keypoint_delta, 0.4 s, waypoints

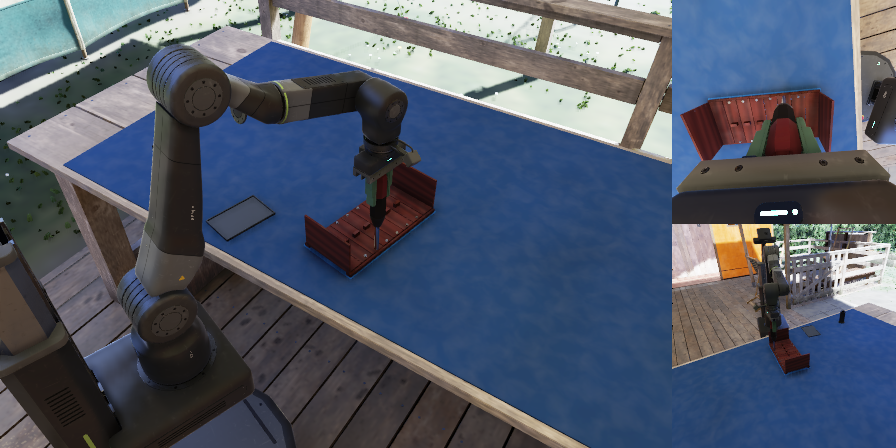R 79 781 925, 0 100 -1, -71 0 -71, 34. Base. Camera 958, -1 68 73, 100 2 0

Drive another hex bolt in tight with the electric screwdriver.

R499505500477500477525500525 B500500500
